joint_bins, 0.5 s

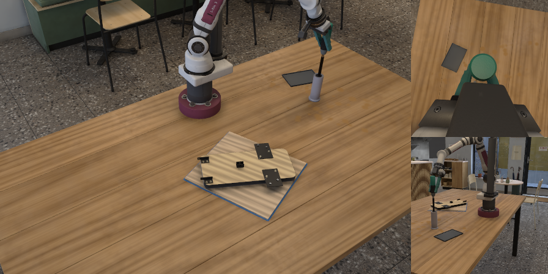R joints -53 17 102 17 47 -71, 223 422 247, -2 50 -87, 100 4 0, 30. Camera 1183 -754 1045, -63 42 -65, 55 83 0

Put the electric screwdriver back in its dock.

127 139 142 153 102 114 0
